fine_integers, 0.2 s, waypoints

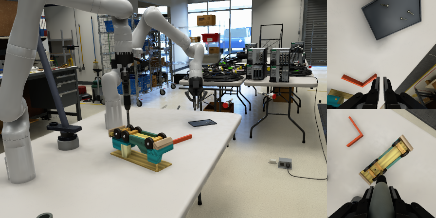R 367 -24 313, -1 0 -100, 48 -87 0, 35. L 524 444 145, 12 -38 -92, 96 29 0, 8. Camera 990 -1062 509, -39 89 -24, 92 39 -4
36663,-2371,31289,30410,7863,-216,3475,52383,44389,14524,16659,22414,-3381,798

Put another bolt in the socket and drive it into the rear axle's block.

36662,-2368,31381,30407,7891,-209,2544,53834,48976,13147,11803,26598,-2522,900
